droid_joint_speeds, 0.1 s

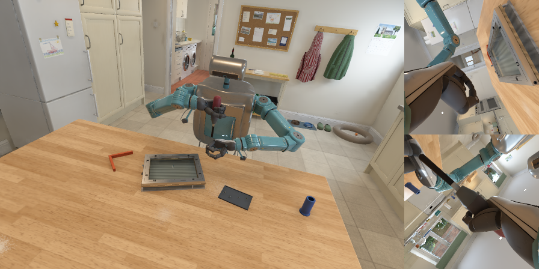R joints 94 24 -54 89 -47 44 47, 571 67 1154, 56 83 0, -82 56 4, 0, tips 36 63 103, 20 35 70, 6 34 70. L joints 79 44 -69 107 105 -20 -99, 601 25 939, 79 -49 -36, 45 87 -20, 0, tips 18 -40 106, 19 -53 108, 6 -43 70. Torso joints 170. Base. Camera 1406 153 1501, -86 -18 -48, -26 96 10

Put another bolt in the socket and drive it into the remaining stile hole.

[0.00, 0.00, 0.00, 0.00, 0.00, 0.00, 0.00, 1.00, 0.000, 0.000, 0.000, 0.000, 0.000, 0.000, 0.000, 0.000, 0.000, -0.55, -0.02, 0.45, 0.16, 0.35, -0.31, -1.14, 1.00, 0.000, 0.000, 0.000, 0.000, 0.000, 0.000, 0.000, 0.000, 0.000, 0.000, 0.000, 0.000, 0.00]
